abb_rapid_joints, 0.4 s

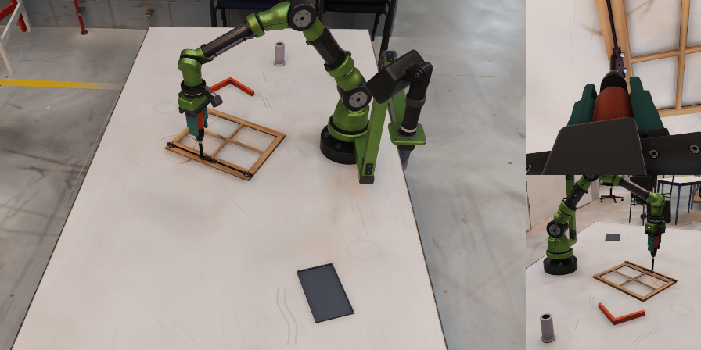R joints -10 29 1 88 -21 74 17, 456 86 139, 0 0 -100, -45 -89 0, 37. Camera 219 1229 1043, 3 -72 -69, -100 -4 -1
MoveAbsJ [-10.2,29.2,0.6,87.9,-20.9,74.1,17.1], vmax, fine, tool0;
g_MoveTo 37.2;

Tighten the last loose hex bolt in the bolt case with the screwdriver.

MoveAbsJ [-10.2,29.3,0.6,88.1,-20.8,73.7,17.3], vmax, fine, tool0;
g_MoveTo 0.0;
